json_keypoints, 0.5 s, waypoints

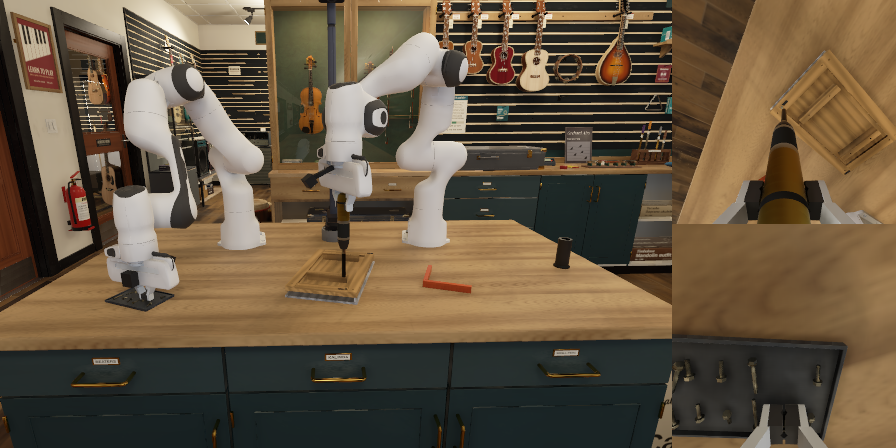R 545 -504 22, 0 1 -100, 35 94 0, 2. L 552 18 262, 0 0 -100, -89 -47 0, 31. Camera 1476 -18 463, -97 2 -26, 2 100 -1
{"right": {"points": [545.1, -504.8, 141.8, 541.2, -514.3, 21.8, 548.7, -494.0, 21.9]}, "left": {"points": [551.7, 18.5, 382.2, 529.2, 6.5, 262.3, 574.1, 30.1, 262.2]}}

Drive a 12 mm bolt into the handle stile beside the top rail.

{"right": {"points": [532.7, -487.0, 181.9, 513.0, -463.7, 65.4, 530.5, -453.9, 66.2]}, "left": {"points": [494.1, -63.9, 419.6, 485.0, -68.4, 299.7, 502.9, -59.6, 299.6]}}
